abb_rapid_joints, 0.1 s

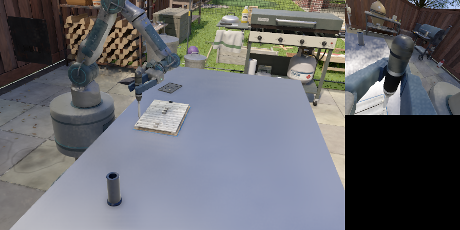R joints -5 22 119 -53 96 -33, 370 -168 193, -48 -83 -29, -87 49 2, 27. Torso joints 6. Base. Camera 831 -1270 668, -21 87 -45, 97 26 4
MoveAbsJ [-4.7,22.2,118.8,-52.6,96.3,-32.9], vmax, fine, tool0;
g_MoveTo 26.5;
Set_torso [6.1];
Set_base [0.0,0.0,0.0];

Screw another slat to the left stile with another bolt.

MoveAbsJ [-4.4,23.8,119.3,-53.3,96.2,-29.9], vmax, fine, tool0;
g_MoveTo 0.0;
